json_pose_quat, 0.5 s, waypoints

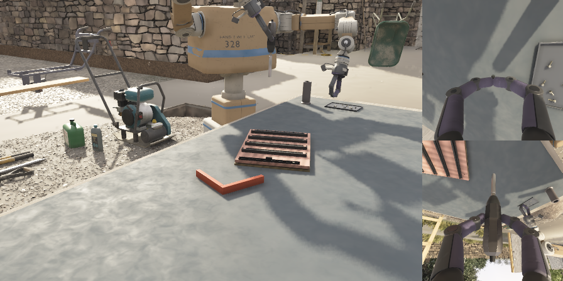R 526 -122 1098, 27 49 -83, -87 49 1, 22, tips 0 -19 145, 0 20 145. L 473 244 828, 13 -33 -94, -46 82 -35, 0, tips 0 8 130, 0 -5 130. Base. Camera 1757 -913 1196, -86 39 -33, 41 91 0
{"right": {"position": [0.526, -0.122, 1.098], "rotation": [0.252, -0.480, 0.827, 0.150], "gripper": 0.022, "thumb": [0.000, -0.019, 0.145], "index": [0.000, 0.020, 0.145]}, "left": {"position": [0.473, 0.244, 0.828], "rotation": [0.024, -0.245, 0.953, -0.178], "gripper": 0.000, "thumb": [0.000, 0.008, 0.130], "index": [0.000, -0.005, 0.130]}, "base": [0.000, 0.000, 0.000]}

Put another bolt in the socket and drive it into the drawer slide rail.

{"right": {"position": [0.528, -0.121, 1.099], "rotation": [0.256, -0.478, 0.827, 0.148], "gripper": 0.007, "thumb": [0.000, 0.014, 0.127], "index": [0.000, -0.025, 0.118]}, "left": {"position": [0.487, 0.123, 0.838], "rotation": [0.002, -0.485, 0.788, -0.380], "thumb": [0.000, 0.005, 0.127], "index": [0.000, 0.001, 0.126]}}
